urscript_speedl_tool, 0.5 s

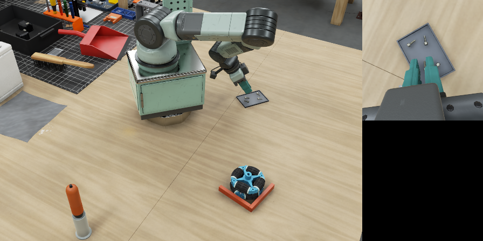R 273 1027 1358, 55 84 3, 6 0 -100, 13. Camera 1082, 0 66 75, 100 0 0

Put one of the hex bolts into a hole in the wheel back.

speedl(in_tool([-0.011, 0.000, 0.045, 0.01, 0.00, 0.00]), a=5)
rq_move(221)
